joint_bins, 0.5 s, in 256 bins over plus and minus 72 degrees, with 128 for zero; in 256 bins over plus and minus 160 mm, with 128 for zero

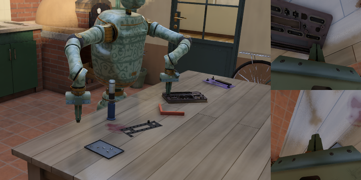R joints 103 85 -122 50 -94 81 -16, 331 -743 79, 0 0 -100, 72 69 0, 2. L joints 87 9 -102 94 -131 93 16, 426 -15 43, -1 1 -100, -70 -72 0, 2. Torso joints 277. Base. Camera 1328 -1839 692, -51 81 -30, 84 54 5

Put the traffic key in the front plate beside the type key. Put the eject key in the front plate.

128 128 128 128 128 128 128 9 127 128 127 127 128 127 128 9 128 128 128 128
